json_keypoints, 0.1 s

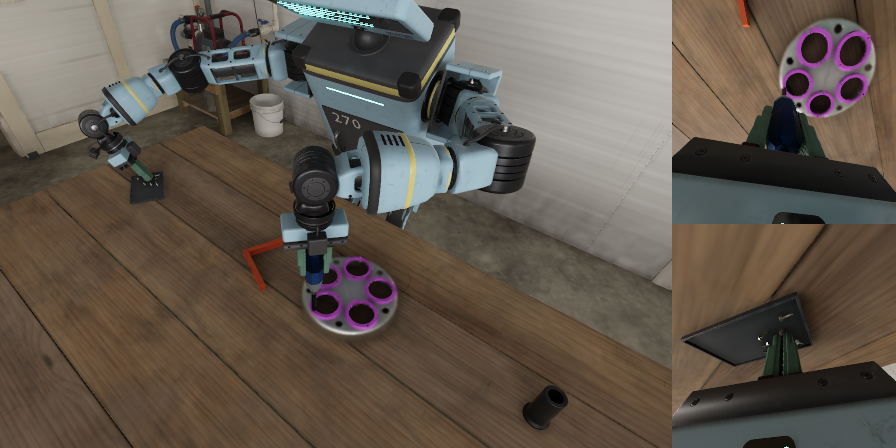R 470 -568 18, -31 30 -90, -70 -71 0, 2. L 585 180 184, 1 0 -100, -70 71 0, 33. Base. Camera 962 459 713, -63 -39 -67, -56 83 4
{"right": {"points": [507.5, -604.6, 126.1, 477.4, -560.4, 18.1, 462.2, -576.0, 18.2]}, "left": {"points": [584.0, 180.4, 304.3, 566.1, 199.4, 184.2, 603.6, 161.5, 184.4]}, "base": [0.0, 0.0, 0.000]}

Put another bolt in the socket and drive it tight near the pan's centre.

{"right": {"points": [507.1, -605.2, 125.0, 475.9, -561.9, 17.0, 461.9, -576.2, 17.2]}, "left": {"points": [583.9, 180.3, 303.8, 577.6, 187.6, 183.8, 591.6, 173.4, 183.9]}, "base": [0.0, 0.1, 0.000]}
